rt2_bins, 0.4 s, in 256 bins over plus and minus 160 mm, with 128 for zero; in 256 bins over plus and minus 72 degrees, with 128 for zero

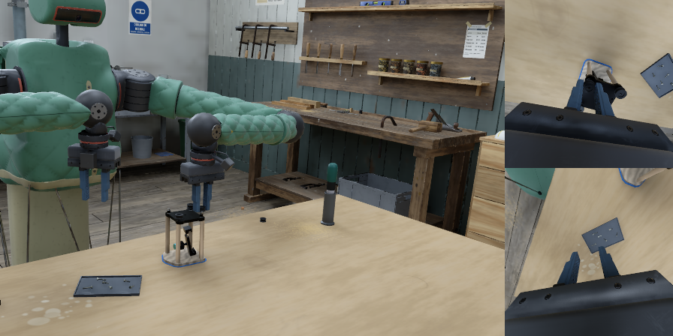R 579 -119 972, 0 0 -100, 70 71 0, 36. L 634 152 915, 0 0 -100, 0 -100 0, 21. Camera 1699 -584 1344, -74 63 -24, 64 77 5

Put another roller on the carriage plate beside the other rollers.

0 128 128 128 128 128 128 171 129 128 124 128 128 128 255
